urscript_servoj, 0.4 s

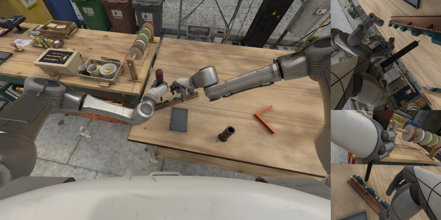R joints 76 50 -112 107 24 -20 85, 583 -63 79, -15 16 -97, 76 65 -1, 21, tips 15 25 122, 17 77 124, 7 47 80, -11 43 71. L joints 57 38 -102 106 -41 -73 31, 632 53 164, 94 31 -10, -31 95 4, 0, tips 23 -66 114, 23 -45 68, 5 -43 70, -11 -40 64. Torso joints 757. Base. Head 0 58. Camera 126 -1 681, 52 0 -85, 0 -100 0
servoj([1.3195, 0.8704, -1.9483, 1.8744, 0.4193, -0.3404, 1.4807]) # right
rq_move(204) # right
set_thumb([0.015, 0.025, 0.122]) # right
set_index([0.017, 0.077, 0.124]) # right
set_middle([0.007, 0.047, 0.080]) # right
set_ring([-0.011, 0.043, 0.071]) # right
servoj([0.9971, 0.6698, -1.7813, 1.8433, -0.7132, -1.2737, 0.5390]) # left
rq_move(255) # left
set_thumb([0.023, -0.066, 0.114]) # left
set_index([0.023, -0.045, 0.068]) # left
set_middle([0.005, -0.043, 0.070]) # left
set_ring([-0.011, -0.040, 0.064]) # left
set_torso([0.757])
set_base([0.000, 0.000, 0.0000])
set_head([0.0001, 1.0132])

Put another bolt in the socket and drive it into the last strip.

servoj([1.1275, 0.8389, -1.7565, 1.8355, 0.3228, -0.5747, 1.6786]) # right
set_index([0.017, 0.076, 0.124]) # right
set_middle([0.007, 0.047, 0.081]) # right
servoj([0.9949, 0.6571, -1.7956, 1.8197, -0.7144, -1.2808, 0.5512]) # left
set_thumb([0.024, -0.071, 0.111]) # left
set_index([0.023, -0.046, 0.064]) # left
set_middle([0.006, -0.050, 0.065]) # left
set_ring([-0.011, -0.047, 0.059]) # left
set_torso([0.756])
set_base([0.000, 0.000, -0.0002])
